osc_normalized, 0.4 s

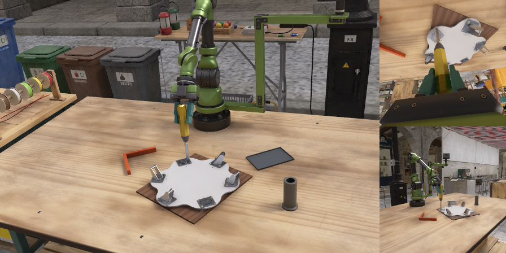R 335 29 182, 58 7 -81, -12 99 0, 34. Camera 1436 589 783, -80 -39 -45, -39 92 -10

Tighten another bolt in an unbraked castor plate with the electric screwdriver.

[0.000, 0.000, 0.000, 0.000, 0.000, 0.000, 0.99]
